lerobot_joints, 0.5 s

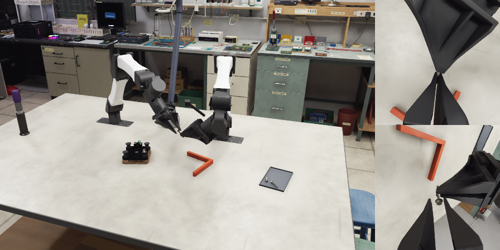R joints 52 33 66 38 78 46, 351 175 155, 25 65 -71, -28 76 59, 20. L joints -11 4 116 64 44 82, 350 199 141, 10 -71 -69, -99 -9 -5, 4. Camera 1578 656 777, -86 -30 -41, -33 94 -1
{"right_j1.pos": 51.8, "right_j2.pos": 32.9, "right_j3.pos": 66.2, "right_j4.pos": 37.7, "right_j5.pos": 78.3, "right_j6.pos": 45.6, "right_grip.pos": 27, "left_j1.pos": -10.7, "left_j2.pos": 3.6, "left_j3.pos": 115.5, "left_j4.pos": 63.7, "left_j5.pos": 44.0, "left_j6.pos": 82.4, "left_grip.pos": 5}

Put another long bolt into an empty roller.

{"right_j1.pos": 51.9, "right_j2.pos": 33.1, "right_j3.pos": 65.7, "right_j4.pos": 37.6, "right_j5.pos": 78.5, "right_j6.pos": 45.7, "right_grip.pos": 9, "left_j1.pos": -10.7, "left_j2.pos": 3.6, "left_j3.pos": 115.5, "left_j4.pos": 63.4, "left_j5.pos": 44.0, "left_j6.pos": 82.4, "left_grip.pos": 0}
